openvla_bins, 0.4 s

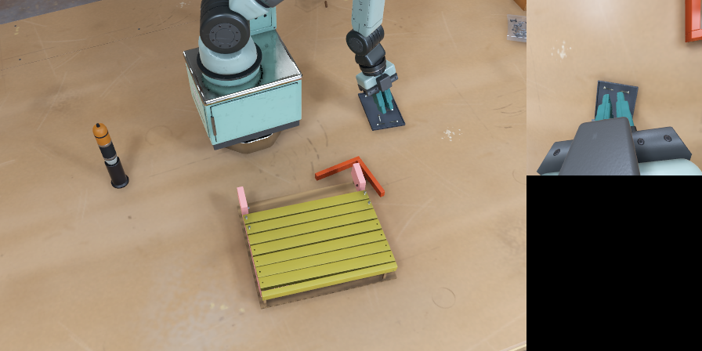R 335 -191 1599, 35 71 61, -86 51 -10, 12. Camera 1219, -5 -62 -78

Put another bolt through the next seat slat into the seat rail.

126 130 129 129 135 157 33
